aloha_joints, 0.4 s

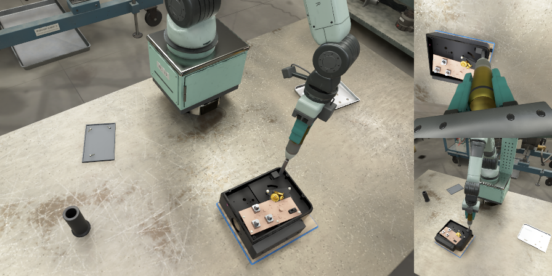R joints -8 26 0 116 -11 35 3, 431 13 236, 7 -9 -99, -25 96 -11, 32. Camera 662 -489 829, -46 40 -80, 57 82 8
[-0.146, 0.454, 0.007, 2.033, -0.184, 0.608, 0.044, 0.34]

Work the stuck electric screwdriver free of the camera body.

[-0.171, 0.456, -0.003, 2.029, -0.197, 0.617, 0.069, 0.00]
